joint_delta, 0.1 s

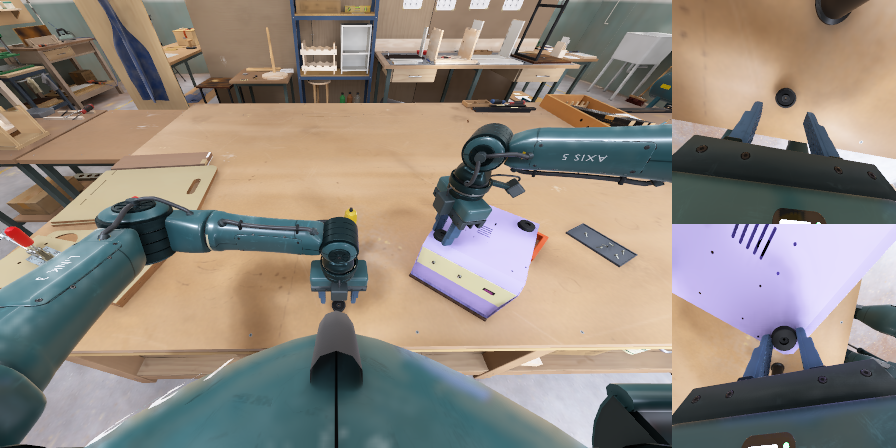R joints 109 51 -118 106 -82 74 132, 450 -244 174, 0 0 -100, -99 -16 0, 34. L joints 71 16 -95 105 70 -85 92, 349 -5 62, 0 0 -100, 1 -100 0, 58. Torso joints 387. Base. Head 0 46. Camera 110 0 556, 69 0 -72, 0 -100 0

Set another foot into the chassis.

R502500501498503505498495 B500500500 E500499
